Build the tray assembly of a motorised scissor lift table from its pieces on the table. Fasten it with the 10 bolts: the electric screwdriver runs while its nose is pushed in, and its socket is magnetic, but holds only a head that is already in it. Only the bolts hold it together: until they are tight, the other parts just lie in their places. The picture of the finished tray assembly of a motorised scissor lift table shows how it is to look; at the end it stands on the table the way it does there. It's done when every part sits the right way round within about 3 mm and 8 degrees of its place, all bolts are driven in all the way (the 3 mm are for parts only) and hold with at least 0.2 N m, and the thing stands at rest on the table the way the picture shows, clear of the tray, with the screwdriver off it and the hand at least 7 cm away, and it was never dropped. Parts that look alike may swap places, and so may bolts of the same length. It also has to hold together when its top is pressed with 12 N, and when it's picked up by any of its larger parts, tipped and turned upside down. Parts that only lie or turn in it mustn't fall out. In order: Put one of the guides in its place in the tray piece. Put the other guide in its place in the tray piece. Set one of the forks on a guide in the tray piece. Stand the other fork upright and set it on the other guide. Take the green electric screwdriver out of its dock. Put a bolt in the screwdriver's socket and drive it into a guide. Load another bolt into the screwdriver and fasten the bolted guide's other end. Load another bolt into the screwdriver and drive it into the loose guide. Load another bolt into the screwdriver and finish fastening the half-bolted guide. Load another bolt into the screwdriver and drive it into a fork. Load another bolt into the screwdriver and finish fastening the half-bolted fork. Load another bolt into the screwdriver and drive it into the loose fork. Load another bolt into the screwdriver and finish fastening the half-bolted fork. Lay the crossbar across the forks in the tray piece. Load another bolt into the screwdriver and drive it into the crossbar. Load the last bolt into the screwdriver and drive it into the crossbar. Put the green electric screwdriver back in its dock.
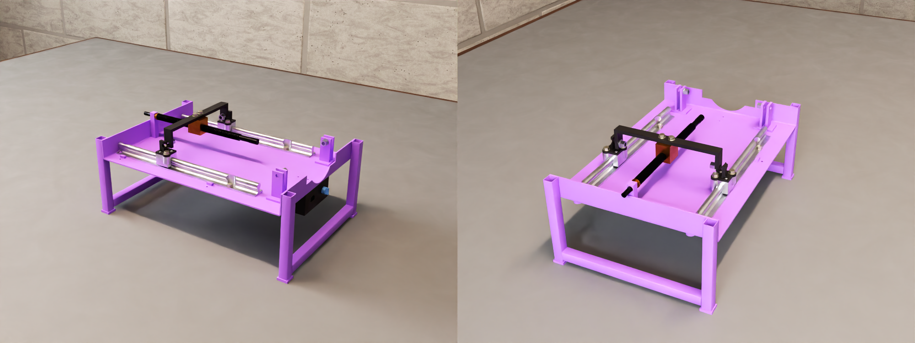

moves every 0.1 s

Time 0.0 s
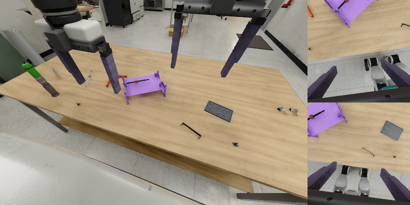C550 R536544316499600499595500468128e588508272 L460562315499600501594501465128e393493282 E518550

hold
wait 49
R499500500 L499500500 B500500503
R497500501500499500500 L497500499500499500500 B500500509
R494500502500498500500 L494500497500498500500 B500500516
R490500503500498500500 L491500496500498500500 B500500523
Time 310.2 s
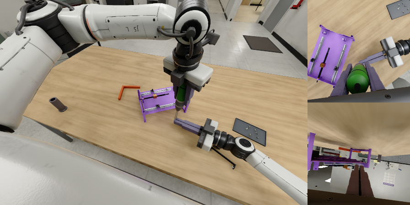C550 R531615317418516555444500417002e619584216 L533583319515598515565502424037e448520320 E518550

hold
hold
R501499499 L499498500
R504497497 L499495500
R510496494499500499500 L500491502500499500500
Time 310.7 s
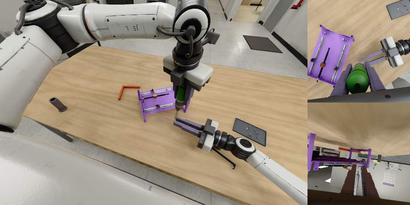C550 R531615316418517555444500417016e620584215 L533582319515598515565501424037e448520320 E518550

R517497493498500497500 L501487506500497500500
R525498493496500495500 L501484514500493500500
R533499494494500492500 L501482524500489500500
R539502496492500488500 L501485533500485500500
R544506499490500486500 L501490539500482500500
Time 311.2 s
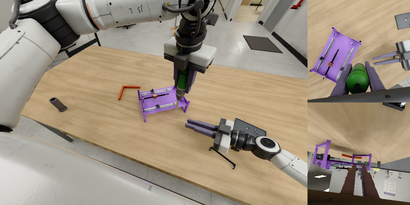C550 R547614313422532553444500417016e629570212 L534574329512598517577501436037e450516319 E518550

R548507500488500484500 L501498538501482500500
R549506500487501483500 L502505531501485500500
R549506500488501483503 L501511520501490500500
R549506500488500483500 L501516511501494500500
R550506500488501483500 L501516505e501504501
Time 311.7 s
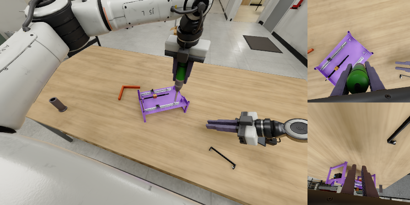C550 R573618313438566543443498418016e634554214 L534579344507598520590502457037e454518319 E518550

R550506500488501483500 L500513501
R550505500488501483503 L500508500
R550504500488501483495 L499504500
R549504499488501483500e498488520
R548503499488501483500 L500499500
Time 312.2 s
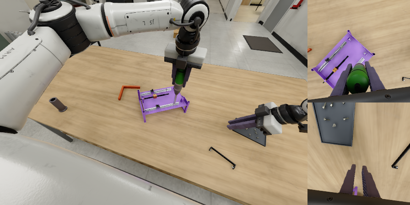C550 R601620312463589526440498420019e634547222 L534584344507598520590502457037e454520319 E518550

R548502499488501483505
R549503499488500483500
R546504500489500484500
R540506500491501486500
R530509499493500489500
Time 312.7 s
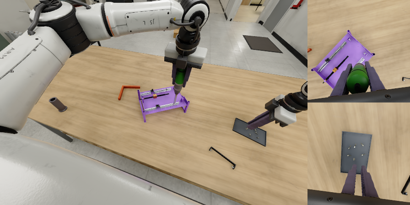C550 R625622312489599507438499421014e631544234 L534583344507598520590502457037e454520319 E518550

R519512499496500492500
R510511499498500495500
R504509500
R501506501
hold
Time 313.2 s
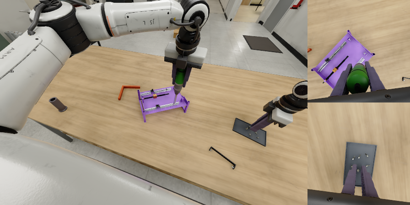C550 R633627312499600501438500421014e629546238 L534583344507598520590502457037e454520319 E518550

hold
hold
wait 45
R499500500
R497501502e499497503 L499499499
R494502504
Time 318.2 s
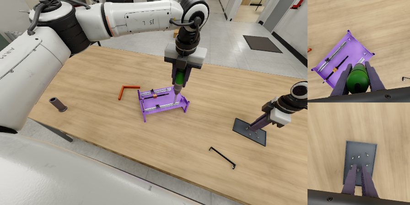C550 R632628312499600501438500421014e629546238 L534584344507598520590502457037e454520319 E518550

R492502506 L499500500
R492504506 L499501500
R494506505 L500502500
R496507503 L500502500
R498508502 L500502500
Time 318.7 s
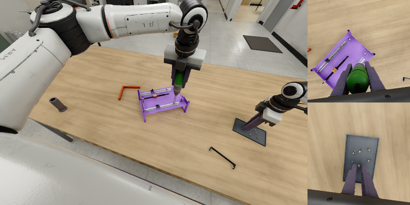C550 R628631315499600501438500421014e627547241 L534585345507598520590502457037e454521320 E518550

R500507500 L500502499
R500504500 L500502499
R500502500500500500486 L500502500
hold
hold
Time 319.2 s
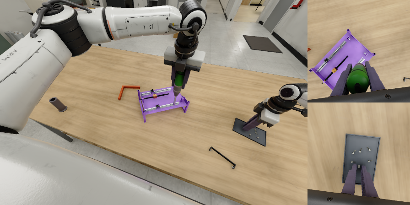C550 R628633315499600501438500421014e627548242 L534586345507598520590502457037e454521320 E518550

L499499500
hold
L499499499
R500498500
R500496500 L500500499
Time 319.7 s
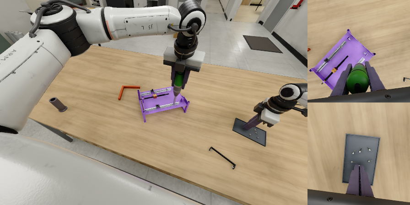C550 R628632315499600501438500421002e627548242 L534586344508598520590502457037e453521320 E518550

R499494500501500501500
R498491500503500503500 L501500499
R497492500506500508500
R495496501510500514500 L501500500
R493500502513500518500 L500500501
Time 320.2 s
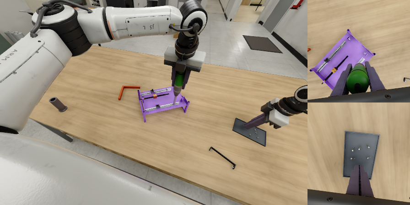C550 R627629315484598513438500421002e630548235 L534586345507598520590502457037e454521320 E518550

R492501502515500520500 L500500502
R493500502516500520500
R494499502516500520500 L500500500
R494499502516500521500
R494498501516500520500
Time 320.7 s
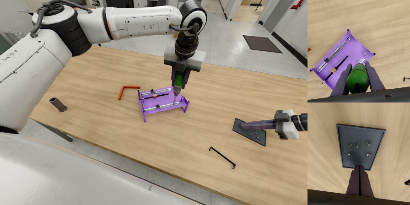C550 R623629316449577540438500421002e632556223 L534586345507598520590502457037e454521320 E518550

R496499501514500517500e497514493
R497502501510500513500
R498504501506500508500
R498506500503500504500
R500506500
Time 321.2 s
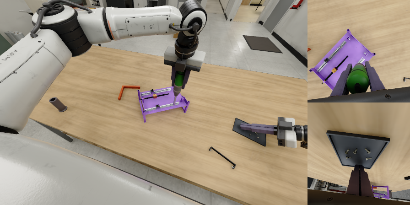C550 R622631316438560550438500422002e630563222 L534586345507598520590502457037e454521320 E518550

R499504500
R499502500500500500514
R500501500500500500510
hold
hold
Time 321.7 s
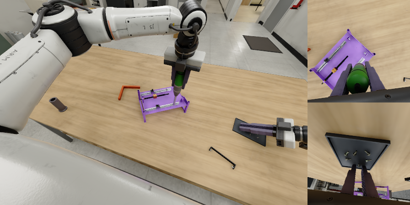C550 R622631316437560550438501422016e630563222 L534586345507598520590502457037e454521320 E518550

hold
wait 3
R501499499
R502498498
R504496497
R506493496
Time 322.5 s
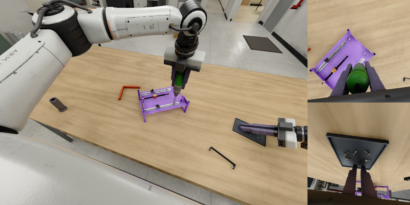C550 R623630316438560550438501422012e630563222 L534586345507598520590502457037e454521320 E518550

R506491495499500499500
R505490495
R503491497497500496496
R502494499493500491500
R500499500490500487500
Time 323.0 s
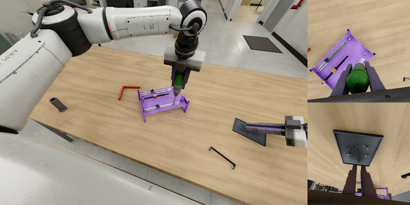C550 R625626314442567546438501422012e633558219 L534586345507598520590502457037e454521320 E518550

R500503500487500484504
R501504499486500482500
R500504500486500482500
R500504500485500482500
R501503499485500481500
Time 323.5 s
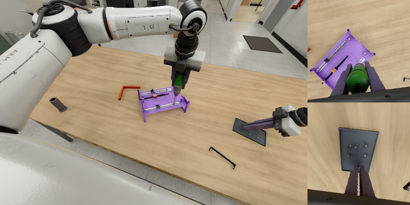C550 R625628314469592525438500422006e633551225 L534586345507598520590502457037e454521320 E518550

R502502499486500481500e493488527
R502501499486500482500
R501500500489500485500
R501501500492500490500
R501500500495500495500
